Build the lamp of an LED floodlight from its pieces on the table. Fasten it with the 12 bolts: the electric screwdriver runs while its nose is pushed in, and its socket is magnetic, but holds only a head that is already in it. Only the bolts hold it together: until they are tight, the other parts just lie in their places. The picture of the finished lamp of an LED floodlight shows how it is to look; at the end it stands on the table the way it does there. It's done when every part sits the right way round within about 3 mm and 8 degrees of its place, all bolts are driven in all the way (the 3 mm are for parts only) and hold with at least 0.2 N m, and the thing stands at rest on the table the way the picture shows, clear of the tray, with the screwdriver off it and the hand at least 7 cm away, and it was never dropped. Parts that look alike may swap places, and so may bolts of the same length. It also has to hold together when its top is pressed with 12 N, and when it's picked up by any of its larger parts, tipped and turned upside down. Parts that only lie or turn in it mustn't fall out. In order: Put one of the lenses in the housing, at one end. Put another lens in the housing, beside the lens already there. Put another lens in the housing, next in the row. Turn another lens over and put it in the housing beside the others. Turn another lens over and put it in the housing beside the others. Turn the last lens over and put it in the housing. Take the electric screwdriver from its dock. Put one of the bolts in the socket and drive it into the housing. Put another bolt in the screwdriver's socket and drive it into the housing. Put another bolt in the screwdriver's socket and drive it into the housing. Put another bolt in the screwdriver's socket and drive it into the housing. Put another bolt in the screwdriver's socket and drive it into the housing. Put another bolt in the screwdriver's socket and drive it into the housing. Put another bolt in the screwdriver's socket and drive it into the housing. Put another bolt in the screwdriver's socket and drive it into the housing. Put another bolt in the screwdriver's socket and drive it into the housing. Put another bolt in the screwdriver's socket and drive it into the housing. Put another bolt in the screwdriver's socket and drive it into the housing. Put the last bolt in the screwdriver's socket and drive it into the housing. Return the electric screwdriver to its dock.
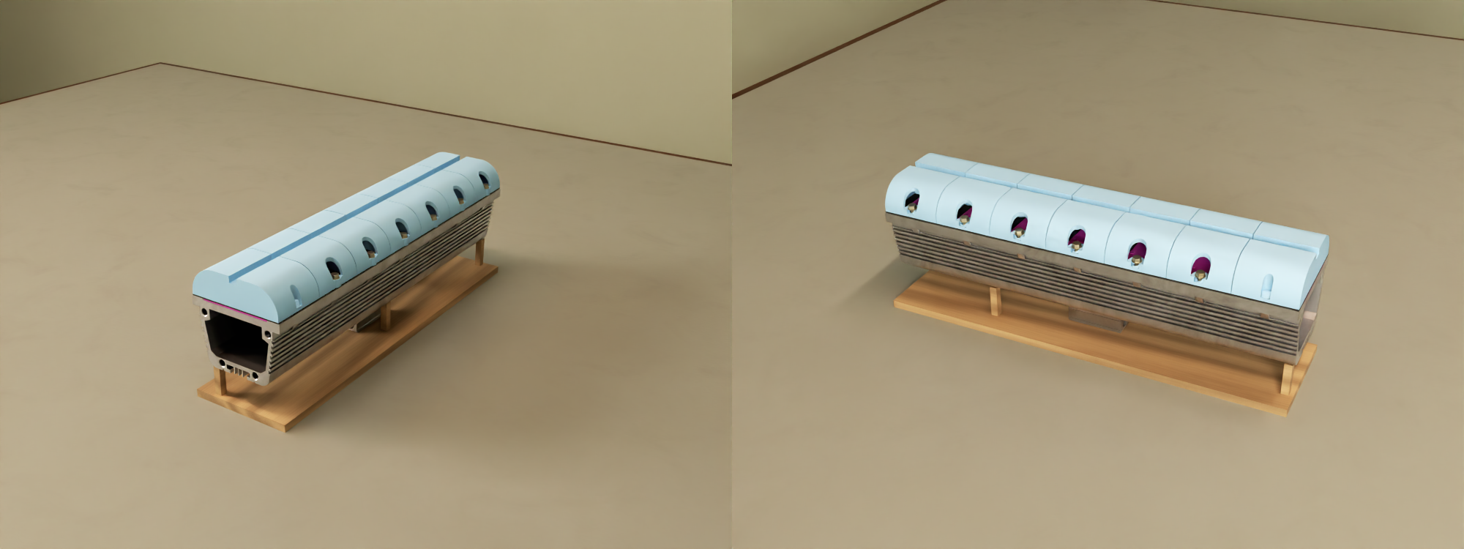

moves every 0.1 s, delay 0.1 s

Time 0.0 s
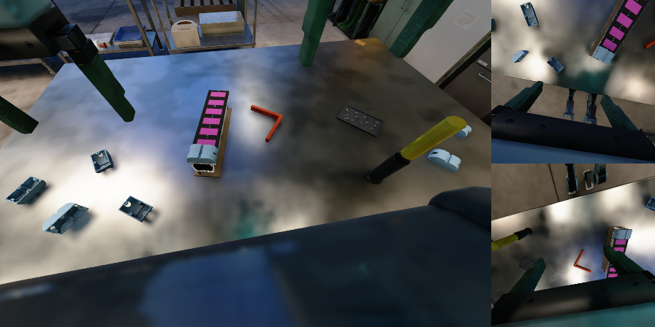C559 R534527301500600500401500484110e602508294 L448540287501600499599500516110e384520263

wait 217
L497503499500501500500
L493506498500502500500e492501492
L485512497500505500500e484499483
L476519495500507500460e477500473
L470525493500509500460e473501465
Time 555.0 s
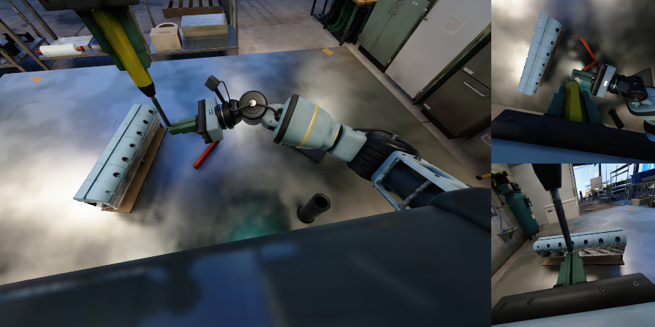C559 R453581322403517485485499599002e576578298 L453541323501600500599499516029e400507270

hold
L499503500
L499501500
R500498500 L500499500
L500498499
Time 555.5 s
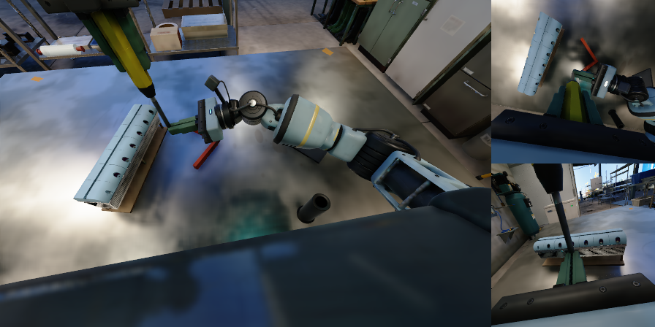C559 R453580322403517485485499599002e576578298 L452542323501600500599499516029e400507270

L500499499
hold
hold
hold
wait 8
R500499500500500500514
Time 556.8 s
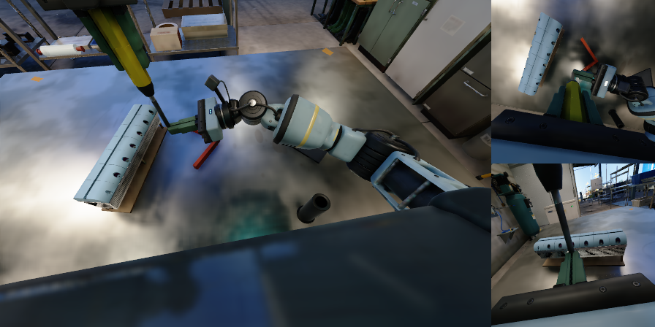C559 R453580322402516485485499599002e576578298 L452541323501600500599499516029e400507270

R500500500500500500508
hold
R503501501 L499497499
R506500501 L498496499
R512501503496501497500 L492496495
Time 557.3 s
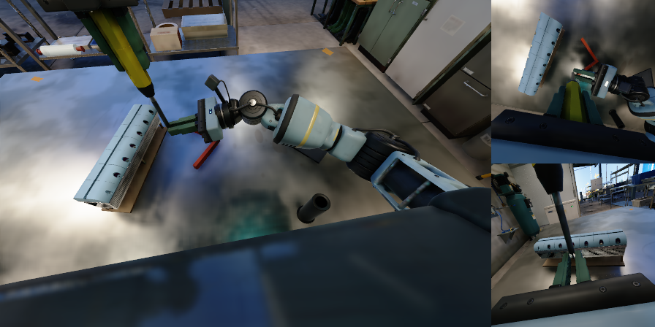C559 R453580322402516485485499599010e576578298 L452541322501600500599499516029e400507269

R519501504491502494500 L485495490
R525504505485504489500 L477496483
R529509505478507484500 L471499476
R532512507473510480500 L467502470e467505472
R533514508470512478500 L464503466
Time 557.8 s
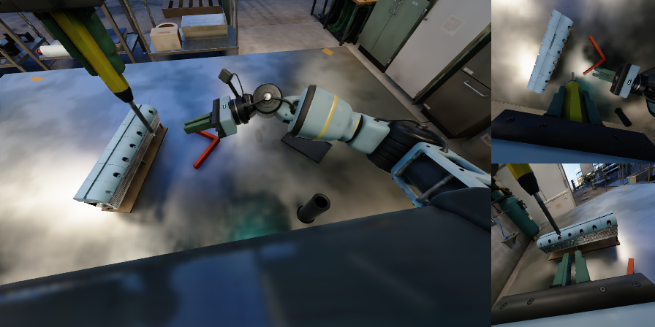C559 R464582324405528487493523597010e586570300 L442540315501600500599499516029e390508263

R534514509470515478500 L463503466
R534514508470517478500 L463504468
R534513508471520478500 L469506472
R534512508473522478500 L478507478e482507475
R536512509475523478500 L488506486
